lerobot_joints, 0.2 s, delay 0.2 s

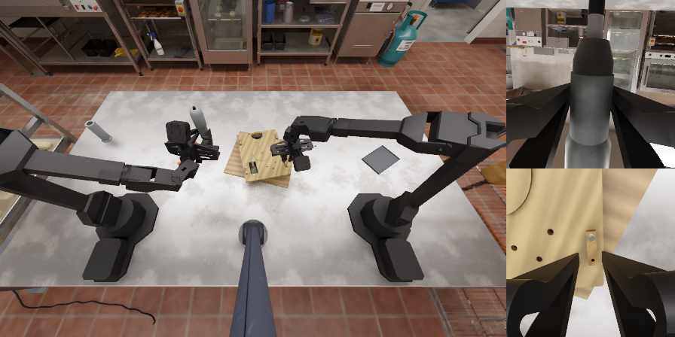R joints 57 13 103 0 63 45, 280 -138 830, 1 1 -100, 20 -98 0, 19. L joints 85 -7 128 -90 72 -59, 285 157 1004, 97 -17 -16, 17 99 -1, 29. Head 0 60. Camera -93 0 1412, 50 0 -87, 0 -100 0
{"right_j1.pos": 56.7, "right_j2.pos": 13.3, "right_j3.pos": 102.9, "right_j4.pos": -0.4, "right_j5.pos": 63.2, "right_j6.pos": 45.1, "right_grip.pos": 29, "left_j1.pos": 84.6, "left_j2.pos": -6.6, "left_j3.pos": 128.4, "left_j4.pos": -90.4, "left_j5.pos": 72.4, "left_j6.pos": -58.8, "left_grip.pos": 44, "pan.pos": 0.0, "tilt.pos": 59.9}

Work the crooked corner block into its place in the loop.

{"right_j1.pos": 56.5, "right_j2.pos": 12.3, "right_j3.pos": 100.6, "right_j4.pos": -0.1, "right_j5.pos": 66.1, "right_j6.pos": 41.9, "right_grip.pos": 29, "left_j1.pos": 84.6, "left_j2.pos": -6.6, "left_j3.pos": 128.4, "left_j4.pos": -90.4, "left_j5.pos": 72.4, "left_j6.pos": -58.8, "left_grip.pos": 29, "pan.pos": 0.0, "tilt.pos": 59.9}
